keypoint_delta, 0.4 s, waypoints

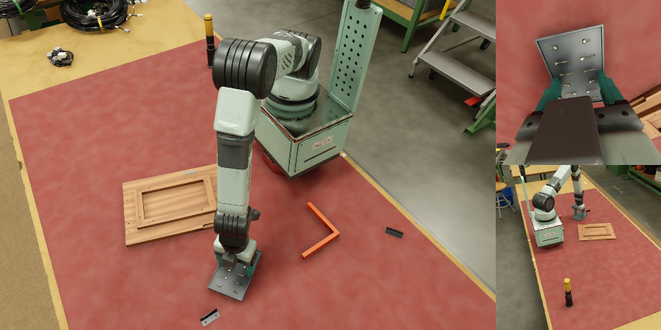R -39 907 434, 0 100 0, -93 0 38, 72. Camera 1690, -1 76 65, 100 1 0

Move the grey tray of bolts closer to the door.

R500509500507500497493500501
